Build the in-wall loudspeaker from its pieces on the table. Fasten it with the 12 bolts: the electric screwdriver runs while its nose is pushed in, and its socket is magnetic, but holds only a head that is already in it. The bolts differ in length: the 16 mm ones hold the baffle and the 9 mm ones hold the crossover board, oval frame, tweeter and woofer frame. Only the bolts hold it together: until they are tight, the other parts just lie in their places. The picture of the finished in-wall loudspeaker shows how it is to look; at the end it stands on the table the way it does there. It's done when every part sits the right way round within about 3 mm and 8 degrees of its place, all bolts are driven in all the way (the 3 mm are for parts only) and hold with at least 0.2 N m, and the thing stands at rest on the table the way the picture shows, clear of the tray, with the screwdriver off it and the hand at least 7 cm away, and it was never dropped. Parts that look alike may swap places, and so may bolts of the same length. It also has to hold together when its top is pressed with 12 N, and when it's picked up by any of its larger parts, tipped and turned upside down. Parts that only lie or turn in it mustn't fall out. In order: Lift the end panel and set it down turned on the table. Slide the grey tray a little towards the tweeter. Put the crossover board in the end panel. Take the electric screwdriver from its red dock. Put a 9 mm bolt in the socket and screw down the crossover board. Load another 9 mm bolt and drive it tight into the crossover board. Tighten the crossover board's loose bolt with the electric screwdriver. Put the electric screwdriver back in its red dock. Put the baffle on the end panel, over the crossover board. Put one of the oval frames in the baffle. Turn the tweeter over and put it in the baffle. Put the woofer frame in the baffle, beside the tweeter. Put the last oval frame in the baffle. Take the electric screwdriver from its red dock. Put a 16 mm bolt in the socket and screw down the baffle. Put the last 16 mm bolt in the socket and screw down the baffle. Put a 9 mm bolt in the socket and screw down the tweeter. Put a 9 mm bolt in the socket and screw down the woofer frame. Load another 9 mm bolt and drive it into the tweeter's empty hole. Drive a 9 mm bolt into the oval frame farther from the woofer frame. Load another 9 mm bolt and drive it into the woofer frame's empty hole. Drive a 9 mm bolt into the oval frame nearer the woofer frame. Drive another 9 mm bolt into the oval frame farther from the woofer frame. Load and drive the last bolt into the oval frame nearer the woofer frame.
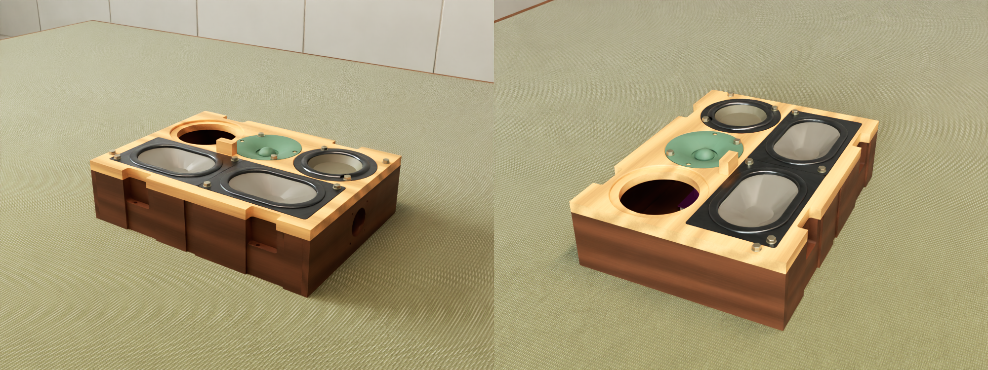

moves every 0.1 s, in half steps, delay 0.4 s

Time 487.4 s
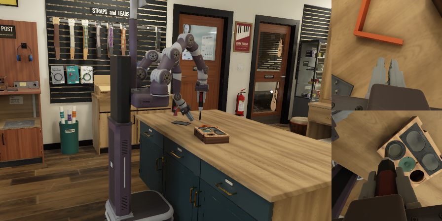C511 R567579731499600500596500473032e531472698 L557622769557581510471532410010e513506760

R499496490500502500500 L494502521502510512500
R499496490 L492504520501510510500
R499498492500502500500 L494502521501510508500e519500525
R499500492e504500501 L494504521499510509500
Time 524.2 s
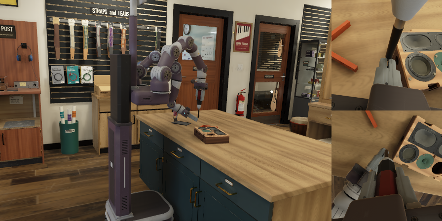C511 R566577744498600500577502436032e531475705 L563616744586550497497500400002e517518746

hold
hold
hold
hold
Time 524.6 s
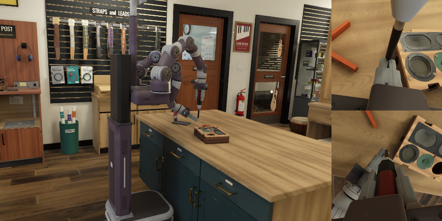C511 R566578745497600499577502436032e531476705 L563616744586550497497500400002e517518746

hold
L497498499502500499509
L499500498
L497500499500500500500
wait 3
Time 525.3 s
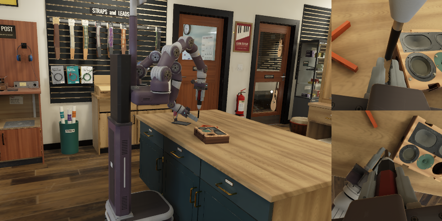C511 R566578745497600500577502436032e531476705 L563616744586550498497500400011e517518746

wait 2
R499494496
R504492488500504500500 L492494501
R509490478500506500500 L485490501500500500497
R516492471500508500500 L486496513496494506508
R520496466499510498500 L489506531490486514500
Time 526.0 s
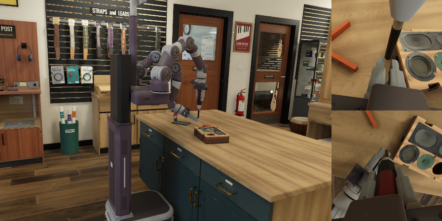C511 R566578745497600500577502436032e531476705 L563616744586550497497500400011e517518746

R522500461499512498500 L492514549487478524500
R522502459499512498500 L490518563483470529500
R523502456499514498500 L487520574478462535500
R526502453499514498500 L484522582475456538500
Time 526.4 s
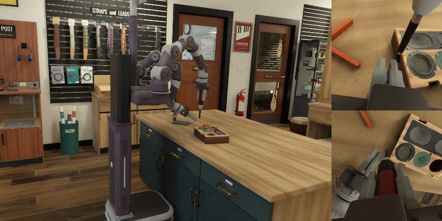C511 R568577740497600500574502432032e532475703 L561615746585553499500498400009e517516746

R527502449500514500500 L481524587473454539500
R527504449500516500500 L481522587473452539500
R529506448499516498500 L480522585473450539500
R529504448499516498500 L480522583475450538500
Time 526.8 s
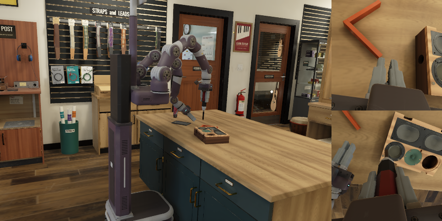C511 R574578731498600500567501426032e535474699 L560620760570571508524487404009e517511754

R527502450499516498500 L479522581477450537500
R524504454499514498500 L480522579477448537500
R522506459499512498500 L482522578477446533500
R521508463499512498500 L485522579479444526500
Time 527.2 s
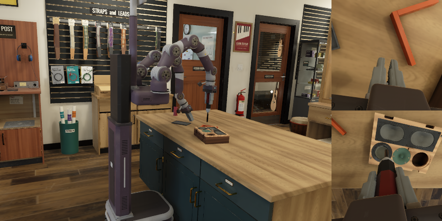C511 R580580720499600501558501419032e538474693 L556625779544589512560481422009e517506766

R515514470499510498500 L482524582482440521500
R507520478498506501500 L487524572486440515500
R504520486 L489522561491446511500
R504516492500502500500 L492518549492456509500
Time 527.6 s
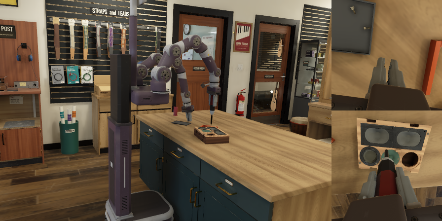C511 R586582711500600501550501413032e541474689 L553630795517598508587489453009e518508777

R501514496 L493512536494468508500
R497512499 L496508525498478505500
R497506499 L496504514501488502500
hold
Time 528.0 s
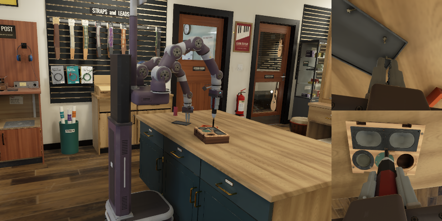C511 R588586707499600500546500411032e545477687 L550635810504600502600497492009e517518788

hold
hold
hold
hold
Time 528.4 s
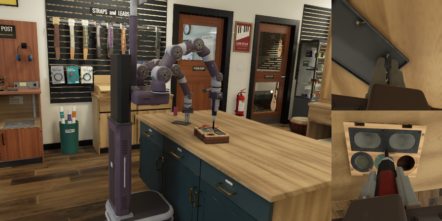C511 R588589707500600500546500411032e546479687 L550637815500600500600500507009e516523791

hold
hold
hold
hold
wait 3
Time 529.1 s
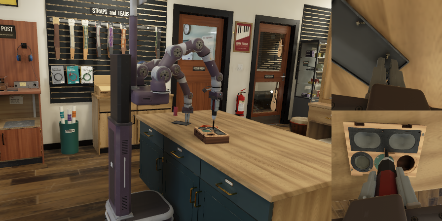C511 R588589707500600500546500411032e546479687 L550637815500600500600500506009e516523791

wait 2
R497496499 L499500498
R495498498 L497506499
R493498498 L497510499
R495498498 L497510499
R497498499 L497508499
R499500498 L497506499
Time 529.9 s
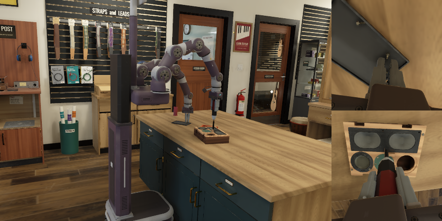C511 R588589707500600500546500411032e546479687 L550637815500600500600500506009e516523791

R499502498
R497502499
R497500499
hold
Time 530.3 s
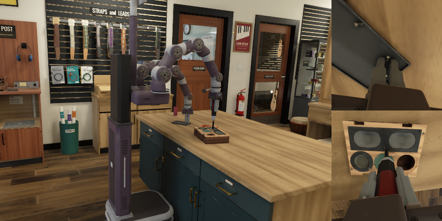C511 R587590707500600500546500411032e546479687 L550640815500600500600500506009e516526791

hold
hold
hold
L497498499500500500497
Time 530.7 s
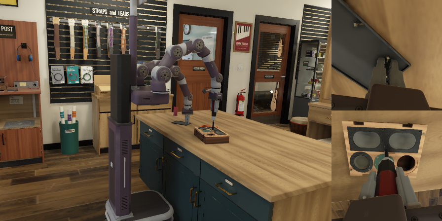C511 R587591707500600500546500411032e546480688 L550640815500600500600500506009e516526791

R497498499
R497500499
R497504499 L497498499500500500497
R497506499
R497504499
R497506499 L500498500500500500508
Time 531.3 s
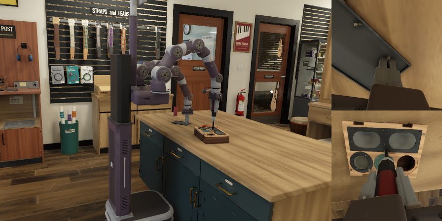C511 R587591707500600500546500411032e547480688 L550640815500600500600500506003e516526791

hold
hold
R497504499
hold
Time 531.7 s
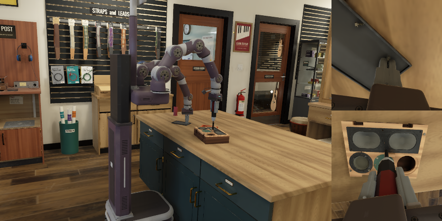C511 R587592707500600500546500411032e547481688 L549640815500600500600500506002e516526791

hold
R497504499
hold
hold
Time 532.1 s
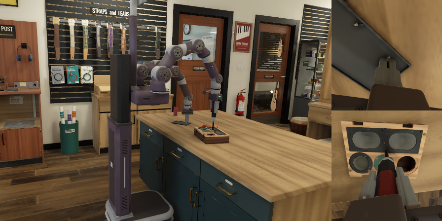C511 R587592707500600500546500411032e547481688 L550640815500600500600500506002e516526791

R497504499 L499496498
L499494498
L499490498
R497504499 L499486498
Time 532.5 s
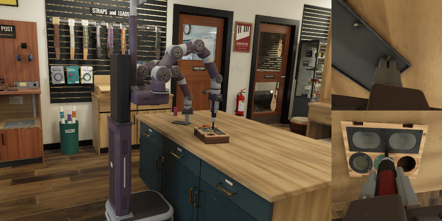C511 R587592707500600500546500411032e547481688 L550640815500600500600500506002e516526791

L499484498
R497506499 L497486499
L497490499
hold
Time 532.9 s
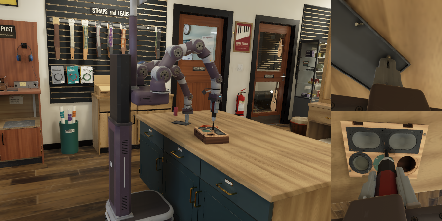C511 R587592707500600500546500411032e547481688 L550639815500600500600500506002e516525791

hold
hold
hold
hold
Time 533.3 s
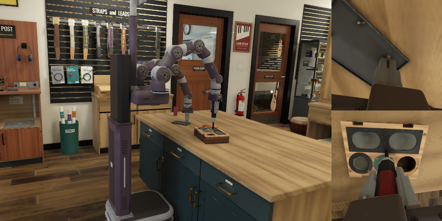C511 R587593707500600500546500411032e547481688 L549637815500600500600500506002e516523791

R497504499
hold
hold
R497504499
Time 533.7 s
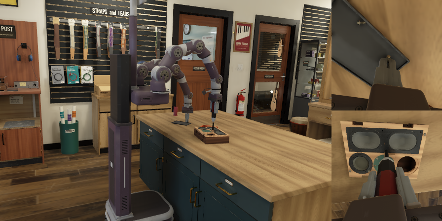C511 R587593707500600500546500411032e547481688 L550637815500600500600500506002e516523791

hold
R497504499
hold
R497504499
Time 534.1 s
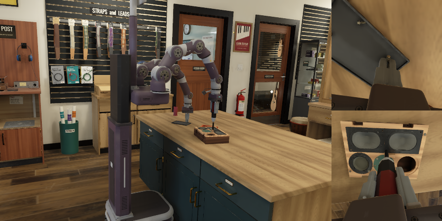C511 R587593707500600500546500411032e547482688 L550637815500600500600500506002e516523791

R497504499
hold
hold
hold
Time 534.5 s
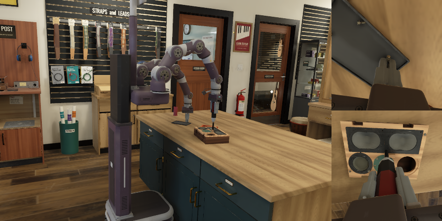C511 R587593707500600500546500411032e548482688 L550637815500600500600500506002e516523791

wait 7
R497502499 L499498496500502500490
R497490499 L501492483503514497500
R497476499 L504482467506528492500
R496464501 L507474453507540489500
R495452504502496499500 L508470442509548489500
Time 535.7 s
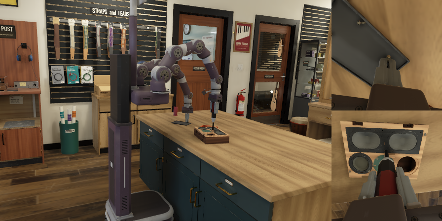C511 R587593707500600500546500411032e548482688 L550637815500600500600500506002e516523791

R487450511500490500500 L510470435513554487500
R482452523500484500500 L512470430516556484500
R476464534500476500500 L514474430519554476500
R472476541500470500500 L515478432521550469500
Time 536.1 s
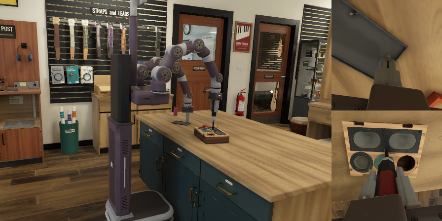C511 R587589707500600500546500411032e546479687 L551634809505600503599495488002e516517788

R469482545500468500500 L515482432524544466500
R467482545500468500500 L517484427525542462500
R467482545502468499500 L518484428526542459500
R469482545502468499500 L518484428526542457500
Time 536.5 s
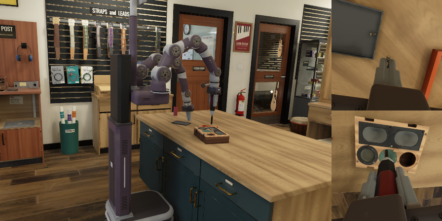C511 R584581711500600500555500417032e541474688 L554628795520597510586487450002e517508778

R468484543500468500500 L518484428526540457500
R470486542500468500500 L517484425527540455500
R472486541500472500500 L517480425527538455500
R474486536501474502500 L514478423527536455500
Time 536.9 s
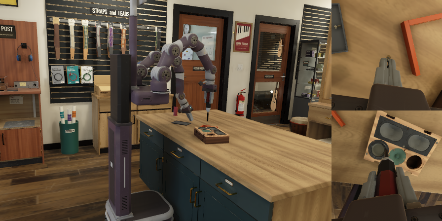C511 R579578720500600500571500430032e536472692 L557625782545588515565480426002e517507767

R477486531501478502500 L515480425525534456500
R480488528502480499500 L513480428523532456500
R482492523502484499500 L512482437521526461500
R486496520500488500500 L509486446516520467500
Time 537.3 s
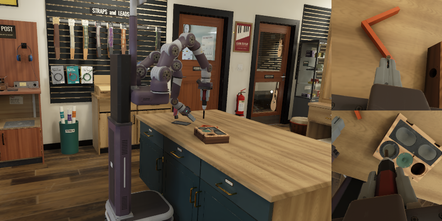C511 R572575730500600500587500450032e532471697 L561621765576564513531482406002e518515758

R491502511500492500500 L505490460512516475500
R495506504 L503492472508512480500
L499496484
L498498494
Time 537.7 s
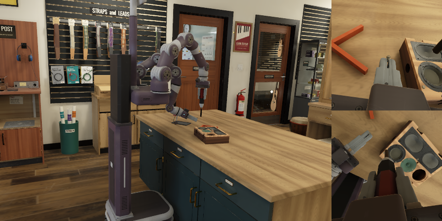C511 R568573736500600500593500463032e530471699 L564617751593537503506494400002e517527749

hold
L498498501500500500500
hold
hold
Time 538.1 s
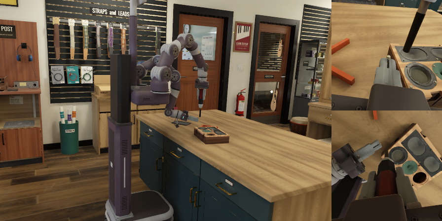C511 R567575738500600500594500467032e530472700 L565616744597523497497500400002e517534745

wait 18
R497498503500496500500
R495498510500484500500
R492498520500474500500
R489498525500468500500
R489500525500470500500
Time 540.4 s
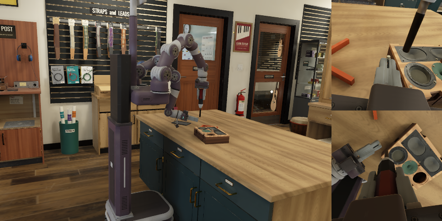C511 R567575738500600500594500467032e530472700 L565616744597523497497500400002e517534746

R492500520500476500500
R493500511500484500500
R497500503502492499500
R498500501
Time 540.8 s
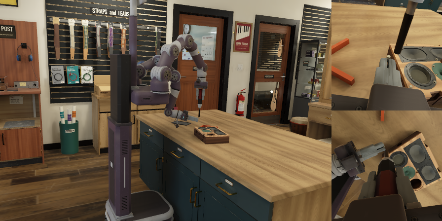C511 R566575742499600500599501485032e530473702 L565616744597523497497500400002e517534746

hold
hold
R497496499
hold
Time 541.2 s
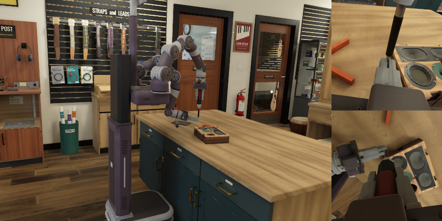C511 R565576744499600500600501495032e530474704 L565616744597523497497500400002e517534746

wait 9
R497498499
hold
R497500499
R499502498
hold
R497500499
R497498499
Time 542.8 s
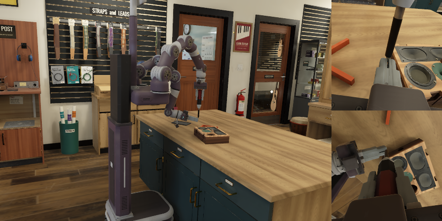C511 R565577744499600500600501495032e530474704 L565616744597523497497500400002e517534746

hold
hold
hold
hold
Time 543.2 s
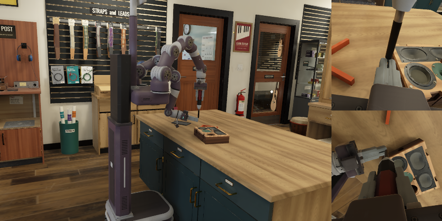C511 R565578744499600500600501495032e530475705 L565616744597524497497500400002e517534746

hold
hold
hold
hold
hold
L497498499500500500515
L497498499500500500509
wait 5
